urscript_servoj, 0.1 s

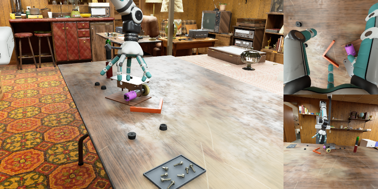R joints -13 47 93 -14 52 -14, 581 69 146, -16 -24 -96, 78 57 -27, 116, tips 0 -69 146, 113 -36 129, 38 52 147, -38 52 147, -111 -36 131. Torso joints 755. Base. Camera 230 -858 437, 38 86 -35, 92 -40 0
servoj([-0.2241, 0.8182, 1.6313, -0.2494, 0.9135, -0.2451])
rq_move(67)
set_thumb([0.000, -0.069, 0.146])
set_index([0.113, -0.036, 0.129])
set_middle([0.038, 0.052, 0.147])
set_ring([-0.038, 0.052, 0.147])
set_little([-0.111, -0.036, 0.131])
set_torso([0.755])
set_base([0.000, 0.000, 0.0000])

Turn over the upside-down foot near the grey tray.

servoj([-0.1825, 0.8236, 1.6601, -0.3717, 0.9703, -0.2642])
rq_move(97)
set_thumb([0.000, -0.061, 0.146])
set_middle([0.031, 0.042, 0.147])
set_ring([-0.031, 0.043, 0.147])
set_little([-0.113, -0.037, 0.129])
